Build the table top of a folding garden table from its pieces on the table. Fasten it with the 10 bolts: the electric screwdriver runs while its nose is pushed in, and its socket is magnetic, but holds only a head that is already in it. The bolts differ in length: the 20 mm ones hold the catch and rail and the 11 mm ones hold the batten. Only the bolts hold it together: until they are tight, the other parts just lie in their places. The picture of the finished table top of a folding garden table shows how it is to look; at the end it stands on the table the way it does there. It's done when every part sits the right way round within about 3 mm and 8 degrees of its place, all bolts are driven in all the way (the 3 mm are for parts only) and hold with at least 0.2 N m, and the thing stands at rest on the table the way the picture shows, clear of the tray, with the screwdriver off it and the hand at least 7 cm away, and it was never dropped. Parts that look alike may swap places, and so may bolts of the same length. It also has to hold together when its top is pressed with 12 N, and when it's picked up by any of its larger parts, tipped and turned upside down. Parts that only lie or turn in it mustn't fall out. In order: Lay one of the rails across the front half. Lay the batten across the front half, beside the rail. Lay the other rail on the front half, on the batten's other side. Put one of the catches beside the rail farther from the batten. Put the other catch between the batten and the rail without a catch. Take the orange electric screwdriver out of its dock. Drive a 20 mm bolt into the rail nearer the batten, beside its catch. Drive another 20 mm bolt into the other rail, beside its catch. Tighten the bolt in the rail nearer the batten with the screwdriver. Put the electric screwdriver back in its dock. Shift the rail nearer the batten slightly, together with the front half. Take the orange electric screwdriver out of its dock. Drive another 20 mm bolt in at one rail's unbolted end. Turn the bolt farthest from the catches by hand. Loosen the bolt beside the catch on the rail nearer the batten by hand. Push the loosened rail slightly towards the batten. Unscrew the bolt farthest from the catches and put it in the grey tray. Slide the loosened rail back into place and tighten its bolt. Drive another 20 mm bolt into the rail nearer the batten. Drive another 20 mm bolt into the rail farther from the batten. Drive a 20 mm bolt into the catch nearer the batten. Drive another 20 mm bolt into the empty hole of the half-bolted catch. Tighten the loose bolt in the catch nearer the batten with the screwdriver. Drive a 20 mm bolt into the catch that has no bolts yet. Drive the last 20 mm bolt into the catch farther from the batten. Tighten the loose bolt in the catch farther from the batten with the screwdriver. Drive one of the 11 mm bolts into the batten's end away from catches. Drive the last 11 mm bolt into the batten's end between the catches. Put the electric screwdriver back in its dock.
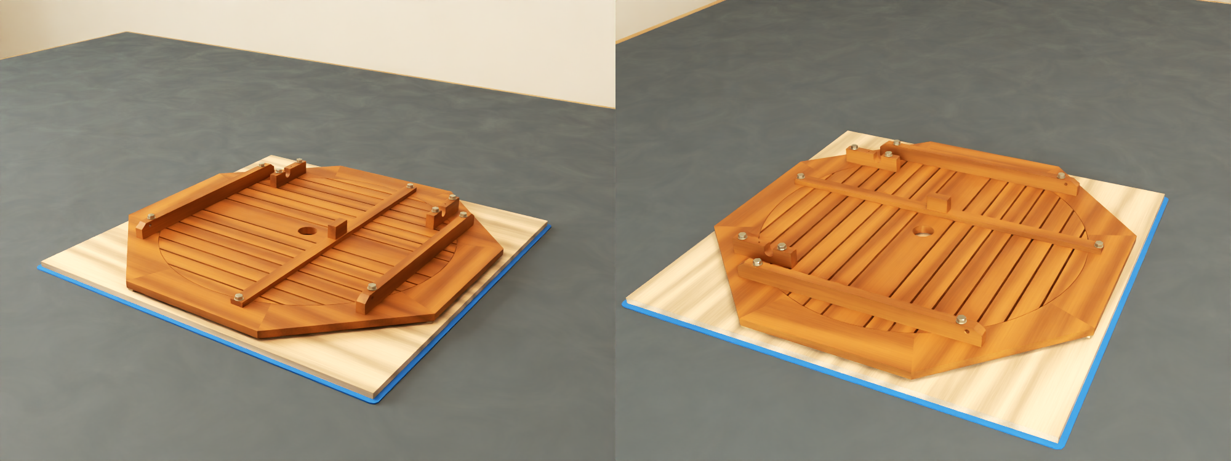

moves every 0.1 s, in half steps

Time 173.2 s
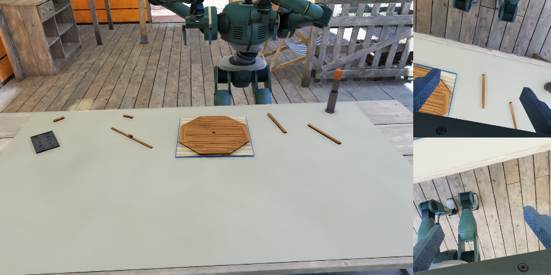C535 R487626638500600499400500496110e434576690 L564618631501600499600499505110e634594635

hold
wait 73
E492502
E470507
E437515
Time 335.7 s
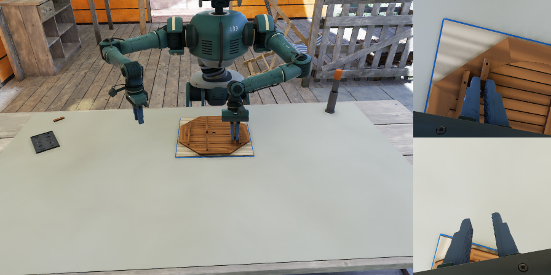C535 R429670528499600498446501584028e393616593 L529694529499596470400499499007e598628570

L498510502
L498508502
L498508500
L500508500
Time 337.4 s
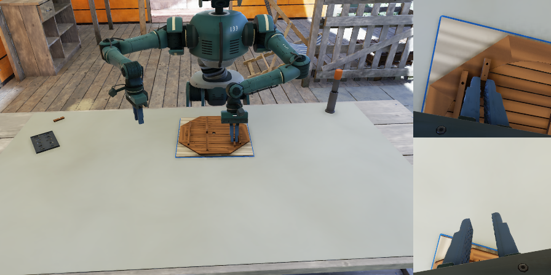C535 R429670528499600498446501584028e393616593 L529696529500596470400500499007e597629570

L500500500500500500514
L500500500500500500508
hold
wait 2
L500496500
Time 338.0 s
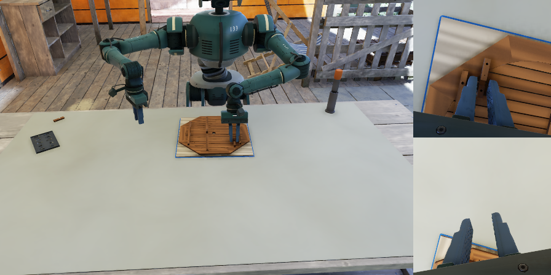C535 R429670528499600498446501584028e393616593 L529696529500596470400500499015e597629570

L500488500
L500478502
L500472504
L500462506
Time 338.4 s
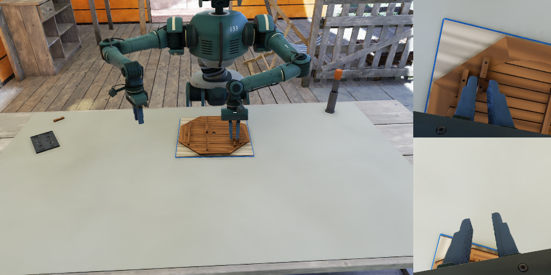C535 R429670528499600498446501584028e393616593 L528692530500596470400500499015e598627570

L500454510500500500527
L499454514
L499458514
L501466512
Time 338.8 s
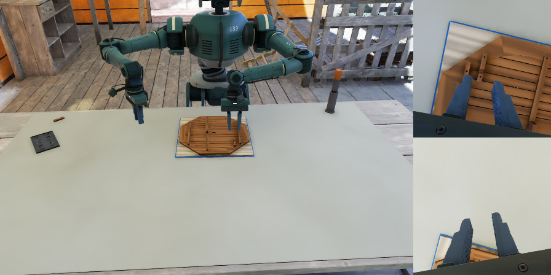C535 R429670528499600498446501584028e393616593 L528682532500595470400500499033e599623569

L502474508
L500486504
hold
hold
hold
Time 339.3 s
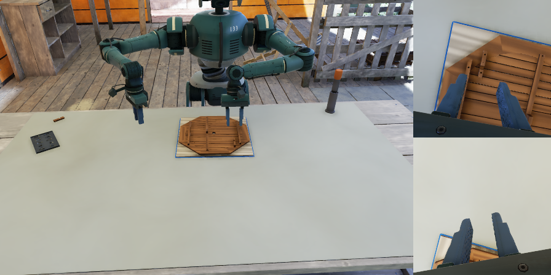C535 R429670528499600498446501584028e393616593 L529679533500596470400500499042e600621570

hold
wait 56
R498500502500502500512
R490502508500508500500
R479504515500518498500
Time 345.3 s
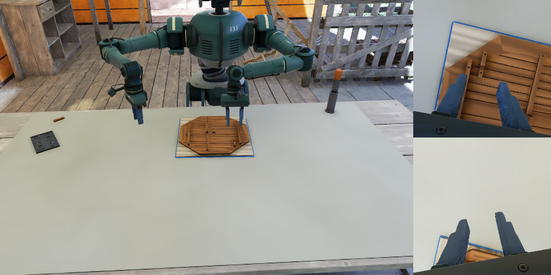C535 R428670529499600498450501586040e392616594 L529679533500596470400500499042e600621570

R461508526502532496500
R444512535502544496500
R432514541502554496500
R428514543500558496500
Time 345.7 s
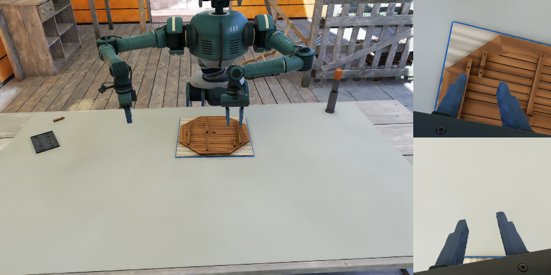C535 R415673537502600499483501599040e387617604 L529679533500596470400500499042e600621570

R426516544500560494500
R428516547500560494500
R428514547500560496500
R428512545500558496500
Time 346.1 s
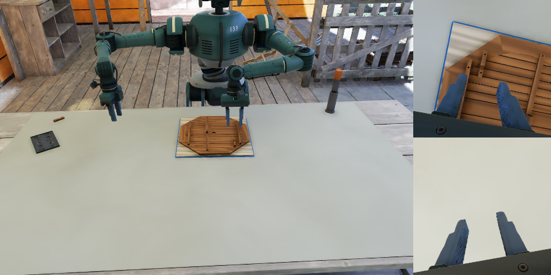C535 R400676547505600497528501596040e382616620 L529679533500596470400500499042e600621570

R428514543498558494500
R428516543498560496500
R426518544498560496500
R426518544496560496500
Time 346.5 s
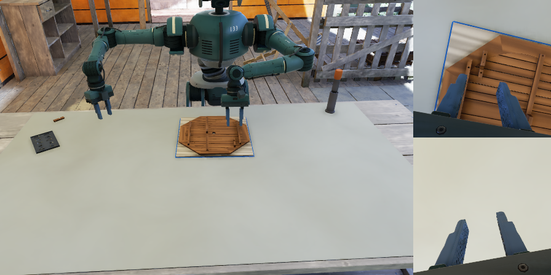C535 R384679557507599493568501574040e380614633 L529679533500596470400500499042e600621570

R426518542496560496500
R426516540496558498500e502496546
R426518542496558498500
R424518544494560498500
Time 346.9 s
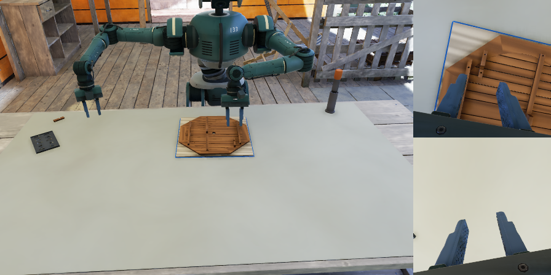C535 R368683566505599487593500537040e380612643 L529679533500596470400500499042e600622569

R422516546494560500500
R424516546496558500500e504498532
R426516544496558500500
R426516544494560500500
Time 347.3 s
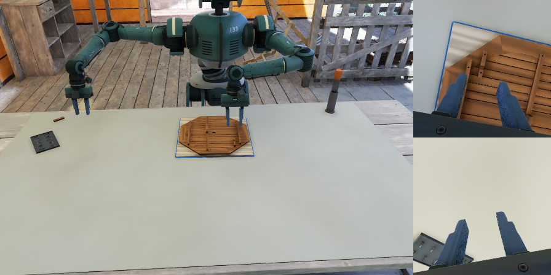C535 R351687575498598482600500492040e381611650 L529679533500596470400500499042e600621570

R426514548494560502500
R424514548496560502500
R424514548496560502500
R424514546496558504500e500504506
